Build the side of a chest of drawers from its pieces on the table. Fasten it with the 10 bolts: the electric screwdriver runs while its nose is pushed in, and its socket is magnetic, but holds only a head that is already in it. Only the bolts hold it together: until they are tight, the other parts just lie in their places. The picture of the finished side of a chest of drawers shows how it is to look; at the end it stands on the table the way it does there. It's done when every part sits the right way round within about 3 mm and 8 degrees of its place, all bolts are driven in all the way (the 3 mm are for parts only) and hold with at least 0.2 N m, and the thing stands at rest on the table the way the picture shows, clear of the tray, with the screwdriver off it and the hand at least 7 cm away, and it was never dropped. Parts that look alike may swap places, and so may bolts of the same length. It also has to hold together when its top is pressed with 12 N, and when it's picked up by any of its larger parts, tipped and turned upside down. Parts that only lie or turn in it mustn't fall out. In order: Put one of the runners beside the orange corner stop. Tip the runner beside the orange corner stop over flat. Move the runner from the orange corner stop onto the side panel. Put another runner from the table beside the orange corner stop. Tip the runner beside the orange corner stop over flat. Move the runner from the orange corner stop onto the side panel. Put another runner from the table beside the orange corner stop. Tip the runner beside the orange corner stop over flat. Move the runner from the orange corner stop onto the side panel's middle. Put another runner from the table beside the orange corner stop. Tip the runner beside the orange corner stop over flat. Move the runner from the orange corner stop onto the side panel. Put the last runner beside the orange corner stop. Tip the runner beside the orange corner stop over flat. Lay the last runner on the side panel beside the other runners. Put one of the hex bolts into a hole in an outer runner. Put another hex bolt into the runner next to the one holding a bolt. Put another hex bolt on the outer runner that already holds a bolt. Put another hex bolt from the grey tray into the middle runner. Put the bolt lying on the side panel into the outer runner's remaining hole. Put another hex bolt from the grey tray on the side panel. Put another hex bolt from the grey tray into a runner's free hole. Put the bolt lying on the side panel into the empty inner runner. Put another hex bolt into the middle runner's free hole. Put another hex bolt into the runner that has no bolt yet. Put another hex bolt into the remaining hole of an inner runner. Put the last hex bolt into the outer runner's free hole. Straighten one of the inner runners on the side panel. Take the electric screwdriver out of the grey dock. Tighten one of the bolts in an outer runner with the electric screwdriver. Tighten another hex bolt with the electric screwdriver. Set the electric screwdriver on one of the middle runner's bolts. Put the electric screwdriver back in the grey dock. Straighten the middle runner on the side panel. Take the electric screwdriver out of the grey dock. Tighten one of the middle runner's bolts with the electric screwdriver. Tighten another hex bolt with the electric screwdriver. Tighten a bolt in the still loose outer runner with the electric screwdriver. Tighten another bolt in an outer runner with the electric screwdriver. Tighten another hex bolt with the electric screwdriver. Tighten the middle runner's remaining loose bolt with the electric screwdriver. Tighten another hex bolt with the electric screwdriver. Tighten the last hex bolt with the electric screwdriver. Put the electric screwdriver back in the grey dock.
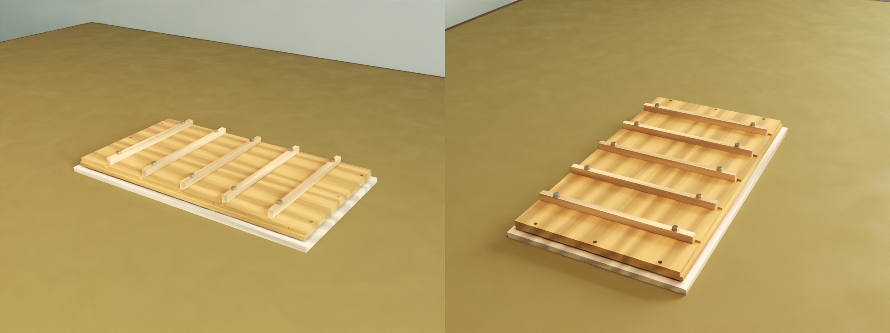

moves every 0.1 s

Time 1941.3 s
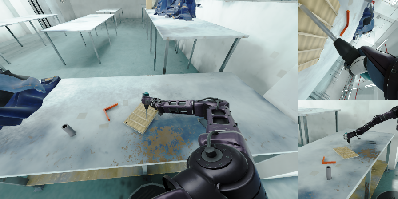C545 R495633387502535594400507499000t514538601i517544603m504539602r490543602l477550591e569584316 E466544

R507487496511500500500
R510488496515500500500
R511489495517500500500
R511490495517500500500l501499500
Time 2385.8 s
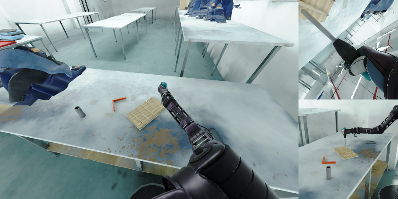C545 R532623407551505586414507551000t514538601i517543603m504539601r491539600l477550592e558615297 E466544

hold
R500498499500500500500
hold
hold
hold
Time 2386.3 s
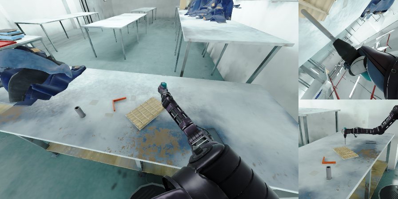C545 R531622407552504586414507551000t514538601i517543603m504539601r491539600l477550592e557616297 E466544

hold
hold
hold
hold
hold
hold
hold
hold
hold
hold
hold
hold
hold
hold
hold
hold
Rl500499500
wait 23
Rt503520490 B503503507
B511509523
B518516538
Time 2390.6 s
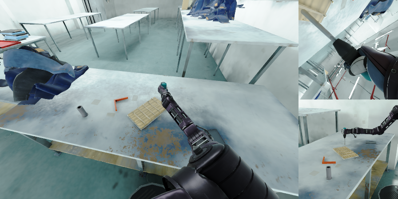C545 R531622407552504586414506551000t514538601i517543603m504539601r491539600l477550592e555616297 E466544

Rt504520490 B521519544
B518517539
B510510523
R505498497 B506505513
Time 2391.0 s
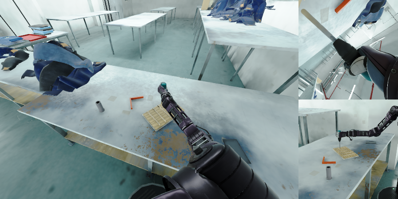C545 R532622406552504586415507551000t514538601i517543603m504539601r491539600l477550592e558616296 E466544

B511507521
B519513536
B522517543
B520516539
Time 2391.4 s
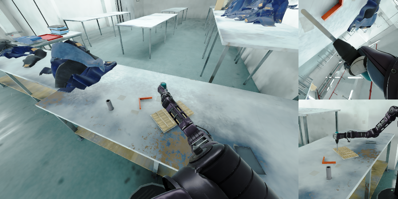C545 R531622406551504586414507551000t514538601i517543603m504539601r491539600l477550592e556616296 E466544

Rl501498499 B512509523
hold
Rl501499500
hold
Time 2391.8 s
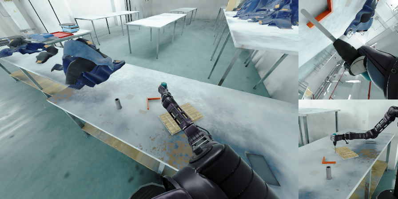C545 R532622406552504585415506552000t514538601i517543603m504539601r491539600l478550591e557616296 E466544

hold
Rl500499500
hold
hold
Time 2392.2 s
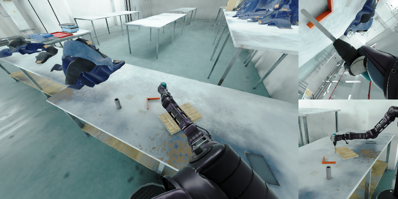C545 R531622407552504586414507551000t514538601i517543603m504539601r491539600l477550592e557616296 E466544

hold
hold
hold
Ri499482490
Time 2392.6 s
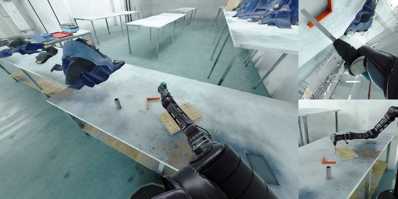C545 R531622407552504586414507551000t514538601i517543603m504539601r491539600l477550592e557616297 E466544

R500499499
R500505499e500506500
R499513498e500515500
R499521498e501523501
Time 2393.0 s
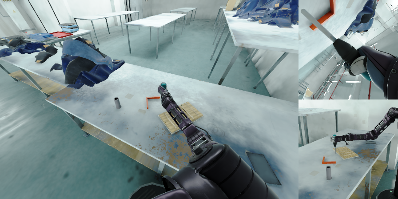C545 R531623407552504586414507551000t514538601i517543603m504539601r491539600l477550592e556616296 E466544

R500525499e502526501
R500526499e502527502
R499522499e503524502
R499514499l500499500e503518502
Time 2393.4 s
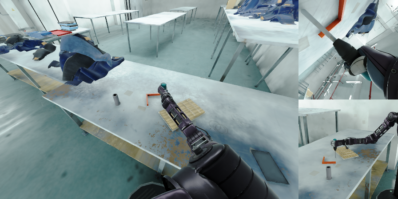C545 R531623407552504586414507551000t514538601i517543603m504539601r491539600l477550592e556615296 E466544

R499505499
Rt505520490
Rl500498499
hold
hold
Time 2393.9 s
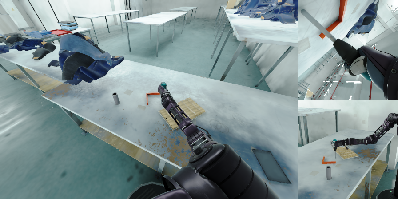C545 R531622407552504586414507551000t514538601i517544603m504539601r491539600l476549591e557616297 E466544

Ri499481490l501500500
R502500499
R510498499500503500500
R520496498500505500500t504520490
R530494499500508500500
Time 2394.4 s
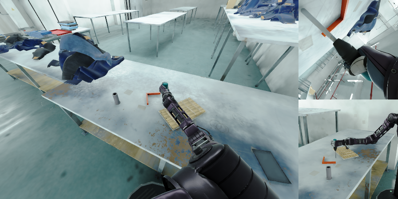C545 R536622406555504584416507554000t514538601i517544604m504539601r491539600l477550591e558616296 E466544

R536492500500510500500
R540489501500511500500
R544486501500512499500
R547485501500513500500l499500500
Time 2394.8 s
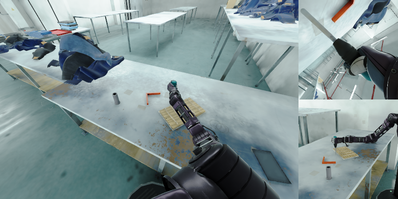C545 R550619407565504576424507565000t514538601i517544604m504539601r491539600l477550591e563614296 E466544

R549485502500514500500
R548486502500514500500
R547488503500513500500l500499500
R543489503500512500500
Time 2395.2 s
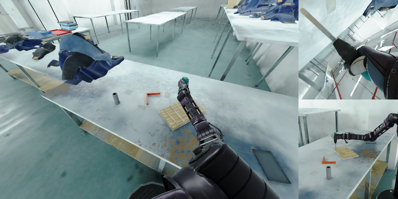C545 R574613408580504560440507580000t514538601i517544604m504539601r491539600l476551591e566610297 E466544

R538490502499511500500
R531491500499509500500l501499500
R523494499500507501500
R513496499
